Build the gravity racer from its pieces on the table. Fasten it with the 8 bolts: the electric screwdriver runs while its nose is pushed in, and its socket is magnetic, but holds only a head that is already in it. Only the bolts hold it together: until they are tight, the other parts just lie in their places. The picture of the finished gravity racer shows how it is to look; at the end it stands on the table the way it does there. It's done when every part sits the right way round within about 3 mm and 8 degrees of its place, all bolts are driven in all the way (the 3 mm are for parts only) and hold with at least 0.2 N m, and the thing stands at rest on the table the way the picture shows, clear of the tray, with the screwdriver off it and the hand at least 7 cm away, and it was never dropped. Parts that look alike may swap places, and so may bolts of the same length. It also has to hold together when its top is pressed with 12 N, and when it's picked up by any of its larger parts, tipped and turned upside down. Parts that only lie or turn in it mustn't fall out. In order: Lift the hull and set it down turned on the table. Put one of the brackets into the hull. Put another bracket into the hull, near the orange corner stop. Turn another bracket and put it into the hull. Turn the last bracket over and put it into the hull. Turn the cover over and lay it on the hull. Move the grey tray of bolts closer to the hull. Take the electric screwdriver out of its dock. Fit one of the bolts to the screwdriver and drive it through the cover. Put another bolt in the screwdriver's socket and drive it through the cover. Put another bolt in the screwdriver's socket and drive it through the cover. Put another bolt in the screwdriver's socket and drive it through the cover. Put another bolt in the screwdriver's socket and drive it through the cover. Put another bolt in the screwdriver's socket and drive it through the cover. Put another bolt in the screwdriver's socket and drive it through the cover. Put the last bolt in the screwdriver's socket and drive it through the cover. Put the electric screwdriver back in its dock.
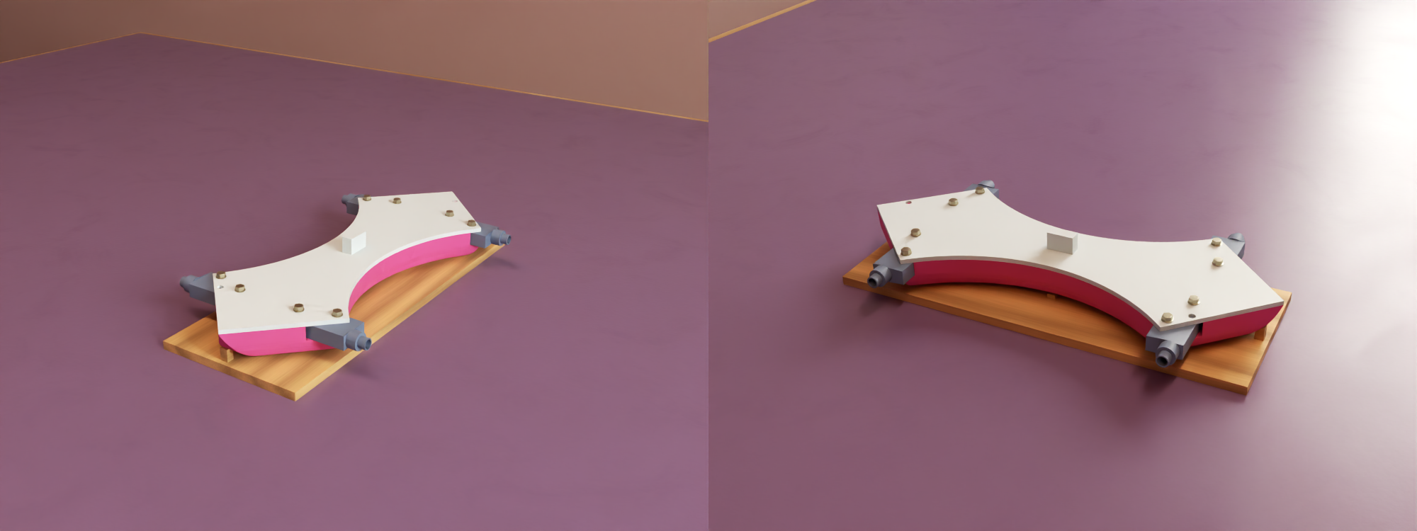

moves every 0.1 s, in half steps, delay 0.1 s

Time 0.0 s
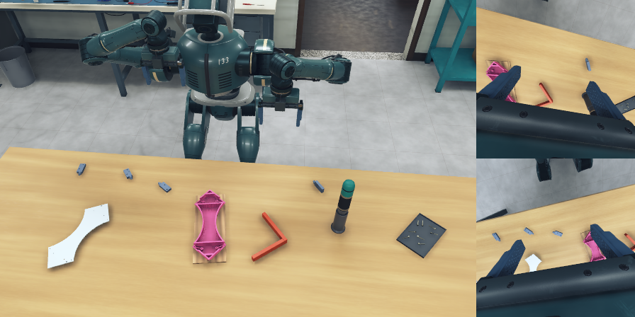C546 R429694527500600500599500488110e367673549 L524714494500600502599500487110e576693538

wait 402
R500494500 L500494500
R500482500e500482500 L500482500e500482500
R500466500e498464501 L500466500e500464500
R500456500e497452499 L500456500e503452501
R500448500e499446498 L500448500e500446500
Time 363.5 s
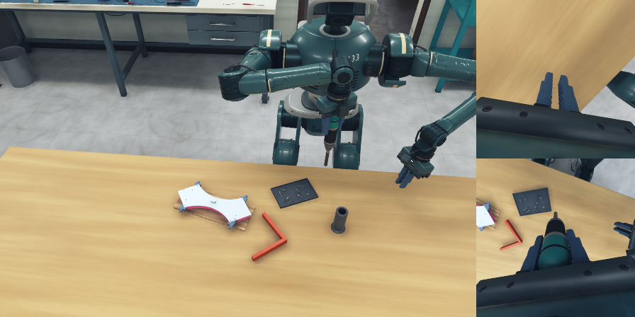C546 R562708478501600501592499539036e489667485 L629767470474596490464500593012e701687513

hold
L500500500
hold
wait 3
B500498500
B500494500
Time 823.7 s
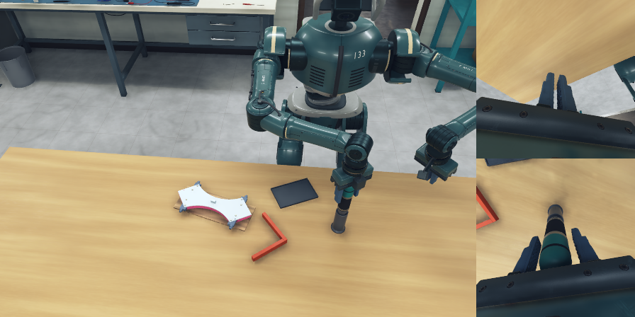C546 R571742437500600500592499540055e508689477 L642741454520597515445499584007e691683489

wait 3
R498498501
R498484501500500500504
R497466499
R500444500500500500497
R503428501
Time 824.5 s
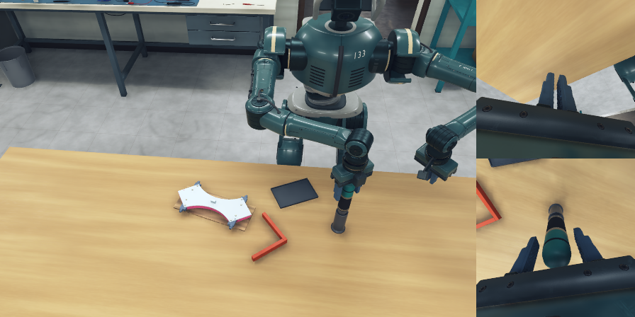C546 R571737437500600500592499540059e508687477 L642741454520597515445499584007e691683489

R503420501
R500420500
R498438501
R498456501
R500478500
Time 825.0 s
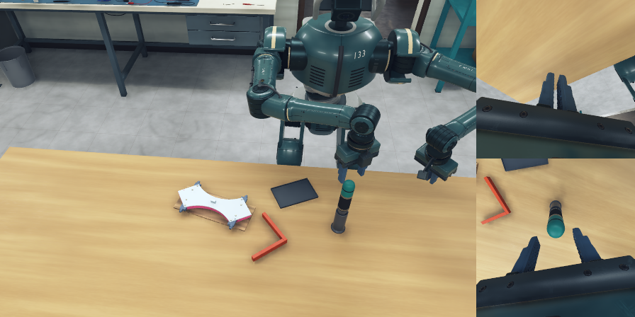C546 R571717437500600500592499540056e509677477 L642741454520597515445499584007e691683489

hold
hold
hold
hold
hold
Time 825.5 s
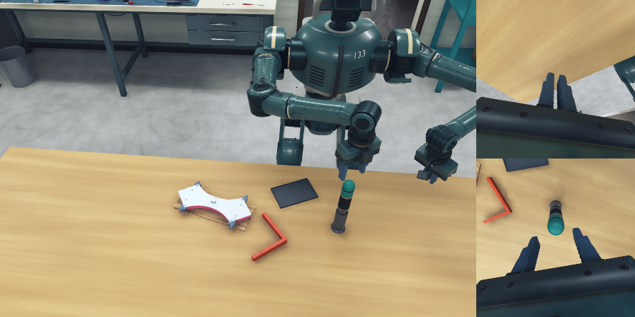C546 R571715437500600500592499540056e510675477 L642741454520597515445499584007e691683489

hold
hold
hold
hold
hold
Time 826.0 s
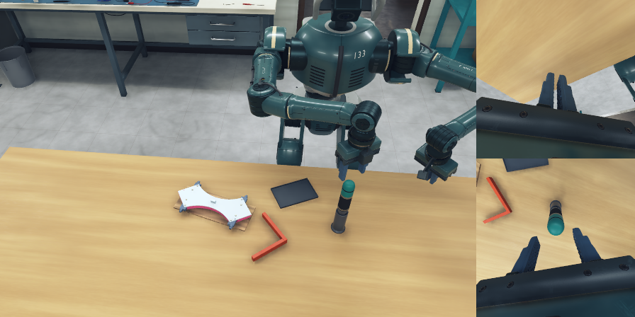C546 R571716437500600500592499540056e510675477 L642741454520597515445499584007e691683489

done
